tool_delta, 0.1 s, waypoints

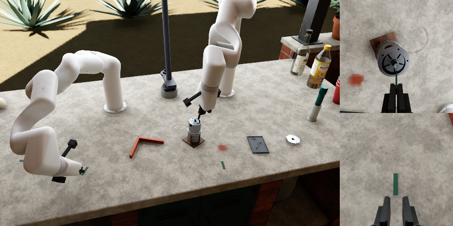R -377 861 750, 16 80 58, 96 0 -27, 17. L 152 743 999, -10 97 21, -40 -23 89, 1. Camera 930, 0 61 80, 100 0 0

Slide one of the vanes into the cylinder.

R501500499499500500500 L501499506500501498499
